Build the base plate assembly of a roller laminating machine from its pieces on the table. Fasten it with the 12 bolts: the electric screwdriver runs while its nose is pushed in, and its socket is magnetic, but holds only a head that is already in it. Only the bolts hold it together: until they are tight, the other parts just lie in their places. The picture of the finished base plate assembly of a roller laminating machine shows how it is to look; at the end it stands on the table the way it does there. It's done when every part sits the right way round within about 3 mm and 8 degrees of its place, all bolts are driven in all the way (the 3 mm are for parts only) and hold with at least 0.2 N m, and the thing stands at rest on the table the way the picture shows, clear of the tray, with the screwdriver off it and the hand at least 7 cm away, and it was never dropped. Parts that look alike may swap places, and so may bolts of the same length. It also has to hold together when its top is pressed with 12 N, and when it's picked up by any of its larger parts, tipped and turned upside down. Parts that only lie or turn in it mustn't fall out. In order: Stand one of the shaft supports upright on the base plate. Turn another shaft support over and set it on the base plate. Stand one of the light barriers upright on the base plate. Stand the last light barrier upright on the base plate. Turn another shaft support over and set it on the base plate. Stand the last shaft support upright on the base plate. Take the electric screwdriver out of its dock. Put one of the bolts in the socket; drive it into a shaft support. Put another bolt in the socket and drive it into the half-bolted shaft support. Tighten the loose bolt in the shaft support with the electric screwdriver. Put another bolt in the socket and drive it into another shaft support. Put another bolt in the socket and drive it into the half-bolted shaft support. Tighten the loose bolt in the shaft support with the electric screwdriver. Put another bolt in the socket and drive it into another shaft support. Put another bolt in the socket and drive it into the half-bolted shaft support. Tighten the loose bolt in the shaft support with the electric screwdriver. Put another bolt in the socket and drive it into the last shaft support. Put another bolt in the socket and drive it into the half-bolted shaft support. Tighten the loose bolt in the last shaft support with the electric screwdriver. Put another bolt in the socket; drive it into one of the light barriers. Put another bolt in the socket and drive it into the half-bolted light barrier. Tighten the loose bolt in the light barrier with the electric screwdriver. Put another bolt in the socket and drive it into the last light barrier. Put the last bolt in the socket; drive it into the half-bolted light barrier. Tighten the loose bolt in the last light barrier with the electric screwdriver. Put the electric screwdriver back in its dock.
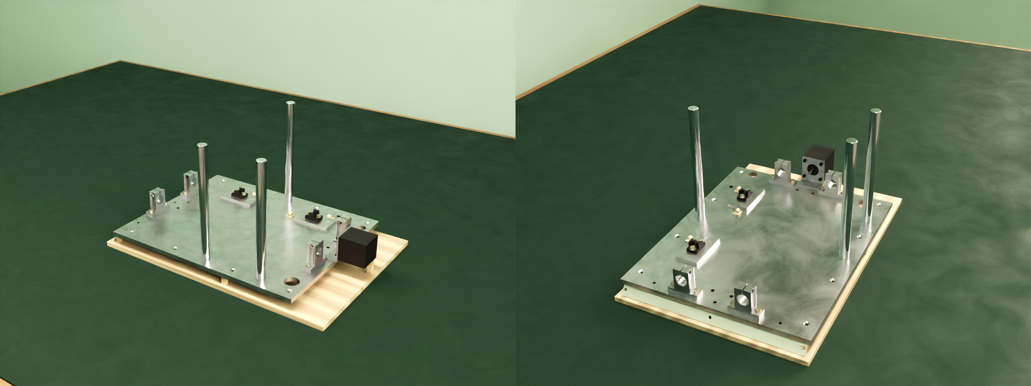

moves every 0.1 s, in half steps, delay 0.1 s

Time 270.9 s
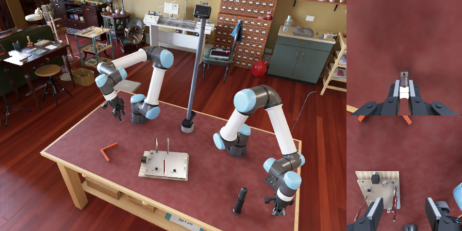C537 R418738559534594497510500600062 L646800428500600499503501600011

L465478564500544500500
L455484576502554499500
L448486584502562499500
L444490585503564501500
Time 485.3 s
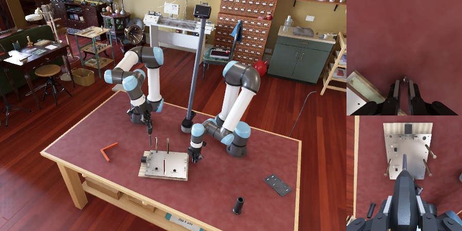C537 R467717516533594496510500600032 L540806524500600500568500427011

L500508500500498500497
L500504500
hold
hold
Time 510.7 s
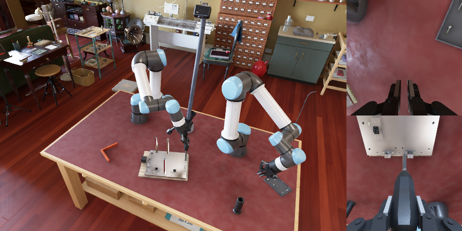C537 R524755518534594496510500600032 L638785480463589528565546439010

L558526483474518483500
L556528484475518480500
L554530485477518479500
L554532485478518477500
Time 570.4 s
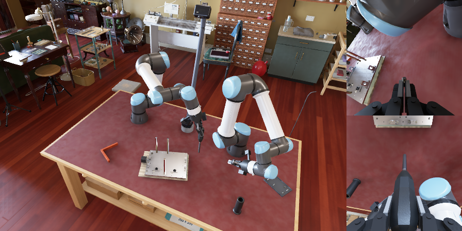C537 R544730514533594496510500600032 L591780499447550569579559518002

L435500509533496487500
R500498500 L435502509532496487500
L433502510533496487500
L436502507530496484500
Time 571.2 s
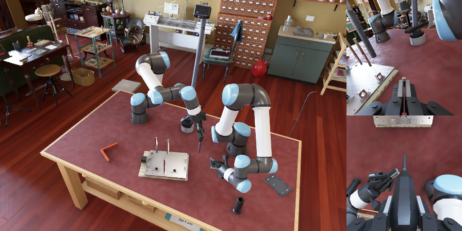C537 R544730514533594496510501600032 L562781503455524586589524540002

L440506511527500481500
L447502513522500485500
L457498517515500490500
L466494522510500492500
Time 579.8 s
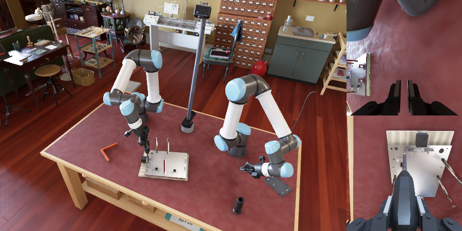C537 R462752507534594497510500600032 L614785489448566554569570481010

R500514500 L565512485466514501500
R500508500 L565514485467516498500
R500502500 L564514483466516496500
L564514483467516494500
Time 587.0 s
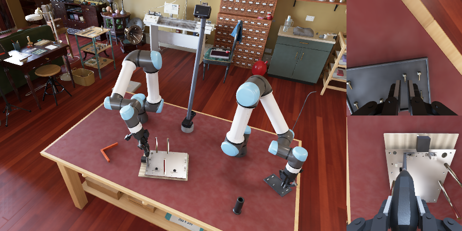C537 R461759508534594496510500600032 L677804474500600500538500407010

hold
R501502502500500500500
hold
hold
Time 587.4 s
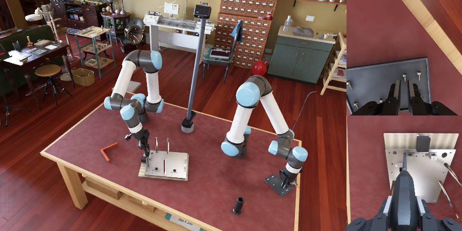C537 R461759508534594496510500600032 L677804474500600500538499407010

hold
R502504499
R502508499
hold
hold
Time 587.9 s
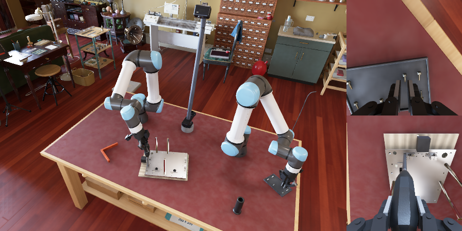C537 R461759508533594496510500600032 L677804474500600500538499407010

R500504500
hold
hold
R500508500
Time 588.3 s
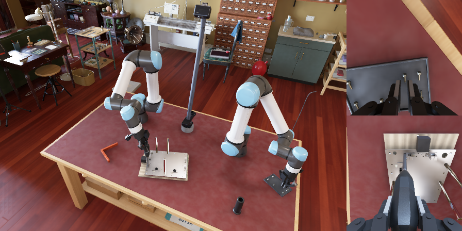C537 R461759508533594497510500600032 L677804474500600500538499407010

hold
R501508502
R501508502
R500508500
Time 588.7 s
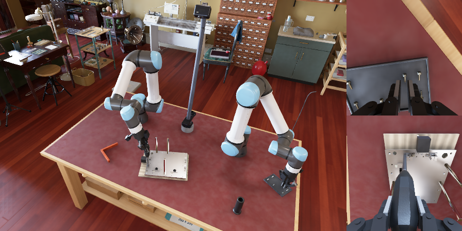C537 R461760508534594496510500600032 L677804474500600500538499407010

R500510500
hold
hold
hold
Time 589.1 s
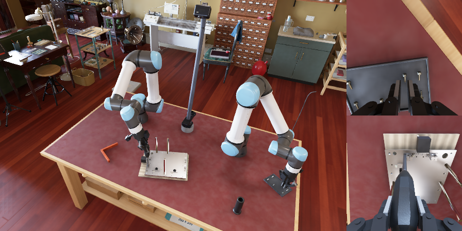C537 R461760508534594497510500600032 L677804474500600500538499407010

R502510499
hold
R501510502
hold
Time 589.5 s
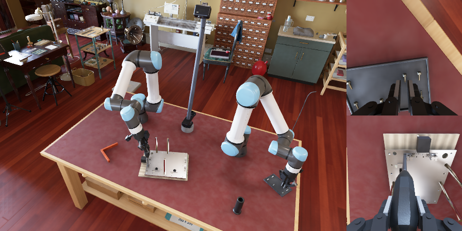C537 R461760507533594497510500600032 L677804474500600500538499407010

hold
hold
L499502498500496500500
L501504497500492500500
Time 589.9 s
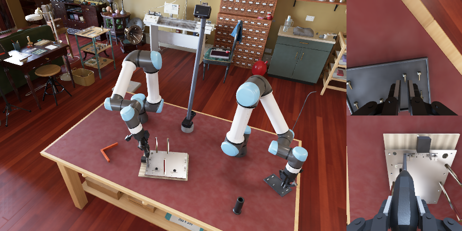C537 R461760508534594496510500600032 L677804474500600500538499408010

R500510500 L501508497500490500500
L500510500500490500500
L500510500
L500508500500498500503
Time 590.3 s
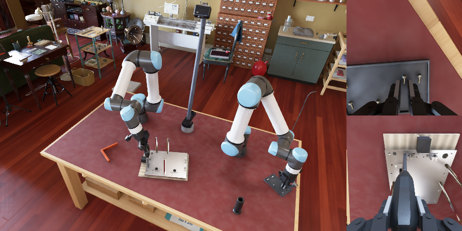C537 R461760508534594497510500600032 L677806473500600500545500410010

L500506500
L500502500500500500497
hold
hold
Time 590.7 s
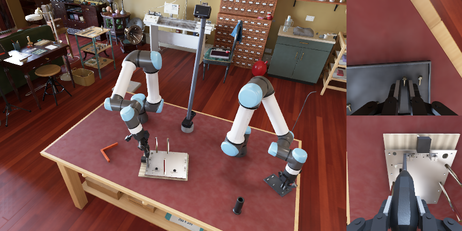C537 R461761508534594497510500600032 L677807473500600500545500411006

R503510501
hold
hold
R500510500
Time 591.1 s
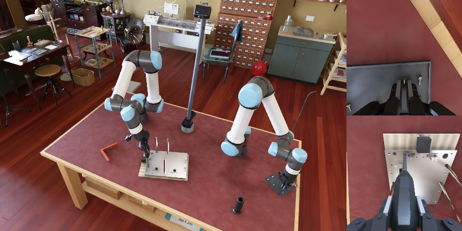C537 R461761508533594496510500600032 L677806473500600500545500411007

hold
hold
hold
L503500501
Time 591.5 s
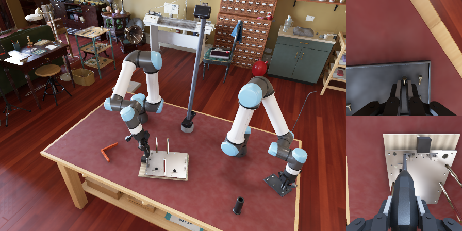C537 R461761507534594497510500600032 L677806473500600500545500411007

L505500502
L505500502
hold
L500502500
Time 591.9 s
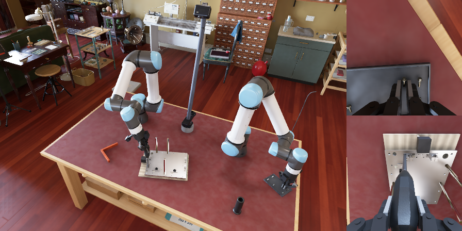C537 R461761507534594497510500600032 L678806474500600500545500411007

L500502500500500500503
R501510502 L500500500500500500503
L500500500502500499503
R500510500
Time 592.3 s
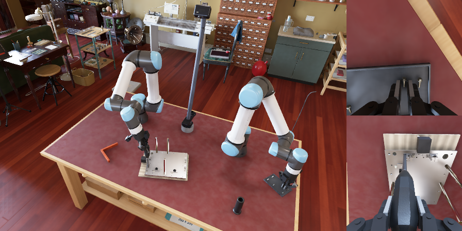C537 R461761508534594497509500600032 L678807474500600500545500411009

L500502500500500500496
hold
hold
hold
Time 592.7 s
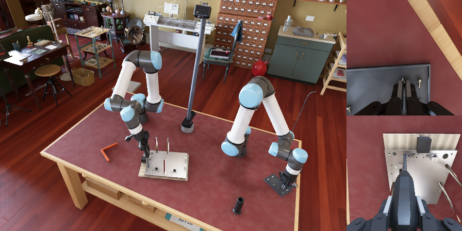C537 R461761508534594497510500600032 L678807473500600500545500411003

hold
L500502500500500500497
hold
hold
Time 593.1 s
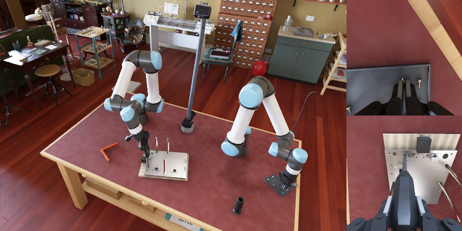C537 R461761508534594497510500600032 L678807473500600500545500411002

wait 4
L500496500
L500490500
L500486500
L500486500
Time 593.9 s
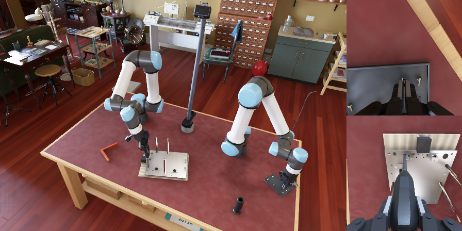C537 R461761508534594497510500600032 L678805473500600500545500411002

L500488500
L500490500
L500492500
L500494500
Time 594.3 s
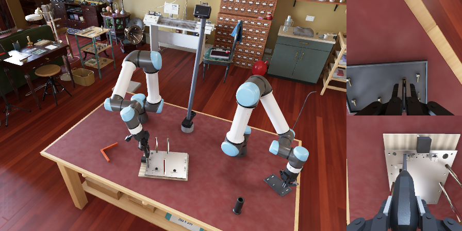C537 R461761508534594497510500600032 L677803473500600500545500411002

hold
hold
hold
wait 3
R501508502
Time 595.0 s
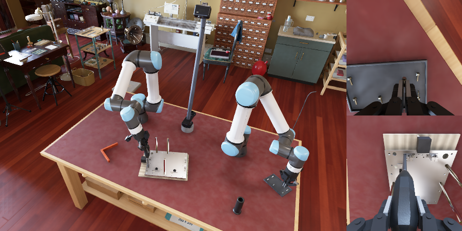C537 R461761508534594497510500600032 L677802473500600500545500411002

R501502502
R500494500
R502484499
R500476500
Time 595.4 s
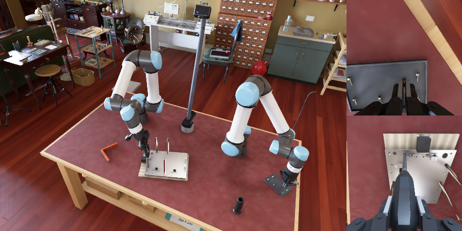C537 R461760508534594496510500600032 L678802473500600500545500411002

R501462502
R500462504
R501466513
R502478521
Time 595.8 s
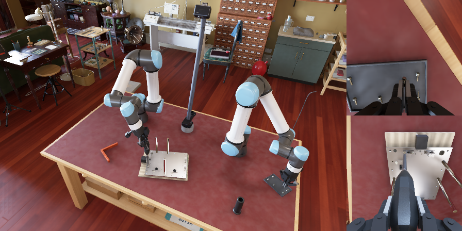C537 R462753508533594496510501600032 L677802473500600500545500411002

R502490527
R502502527
R503512523
R500520515
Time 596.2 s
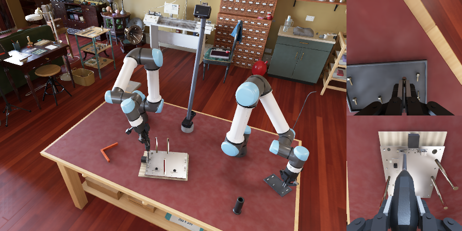C537 R462752514534594496510500600032 L678802473500600500545500411002

R500522506
R501520502
R500512500
R498506501
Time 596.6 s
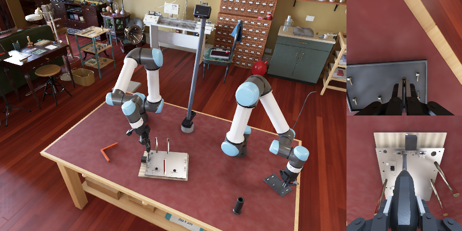C537 R462757516534594497510500600032 L677802473500600500545500411002

hold
R500498500
hold
hold
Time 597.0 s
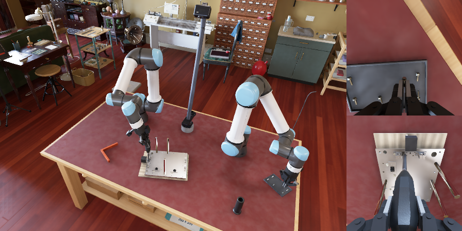C537 R462757516534594497510500600032 L678802473500600500545500411002

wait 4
R499500498
R498500494
R498500494
R499502496
R499504498
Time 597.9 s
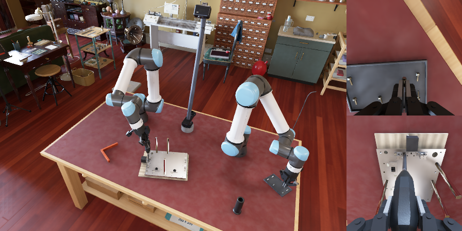C537 R462758515534594497510500600032 L677802473500600500545500411002

R500504500
R500504500
R500506500
R500506500
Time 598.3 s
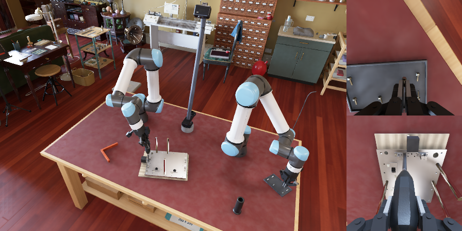C537 R462759514534594496510500600032 L678802473500600500545500411002

R500508500
hold
hold
hold
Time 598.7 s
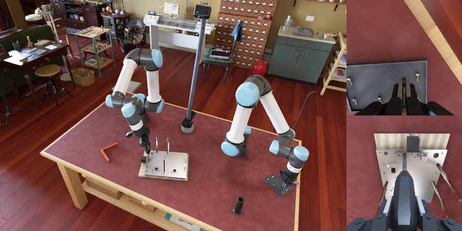C537 R462760514534594497510500600032 L677802473500600500545500411002

hold
hold
R500506500
R500508500
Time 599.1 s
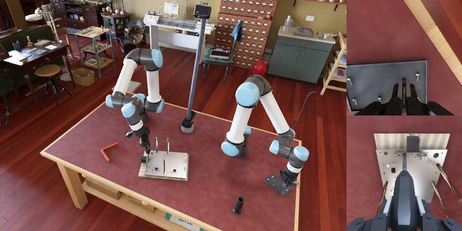C537 R462760514534594497510500600032 L678802473500600500545500411002

hold
hold
hold
hold
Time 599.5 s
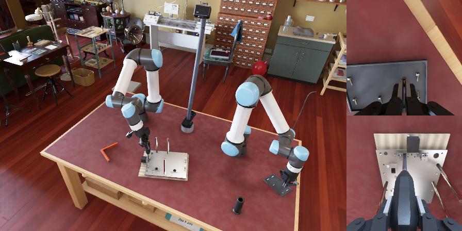C537 R462760514534594497510500600032 L677802473500600500545500411002

hold
R501508502
hold
R500508500
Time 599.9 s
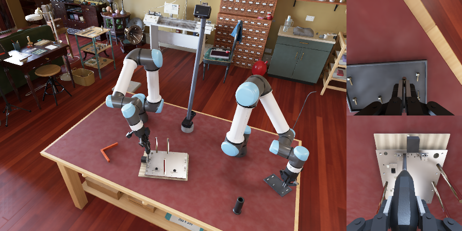C537 R462760514534594497510500600032 L677802473500600500545500411002

R500508500
R500508500
R500508500
R500510500
